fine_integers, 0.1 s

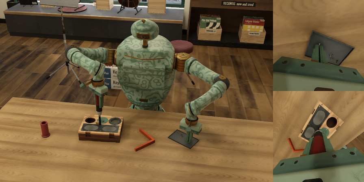R 581 -189 199, 2 -1 -100, -61 -79 0, 31. L 576 315 15, 0 0 -100, -37 -93 0, 2. Base. Camera 1923 235 1089, -85 -14 -50, -16 99 1
58060,-18919,19909,29721,-10095,291,3145,57552,31548,1501,-30831,5935,15,194,0,0,0

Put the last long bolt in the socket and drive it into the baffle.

58062,-18956,19289,29695,-10095,192,2146,57619,31535,1436,-30822,5930,17,275,-2,-6,-4
